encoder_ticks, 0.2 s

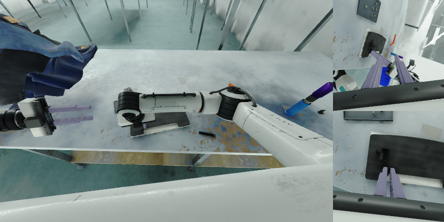R joints 66 1 -86 93 51 -93 83, 418 82 40, 26 3 -97, 11 -99 0, 8. L joints 6 74 -19 92 151 -66 19, 430 278 165, 23 -93 -28, 48 -14 87, 35. Torso joints 331. Base. Head -6 54. Camera 143 -8 530, 59 -6 -81, -10 -99 0
2801,2055,1075,3105,2630,986,2992,8,2114,2892,1827,3096,3767,1294,2261,35,331,0,0,2048,1980,2662

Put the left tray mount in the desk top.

2808,2055,1083,3118,2638,972,2998,9,2115,2892,1826,3095,3766,1294,2262,35,331,0,0,2048,1979,2662
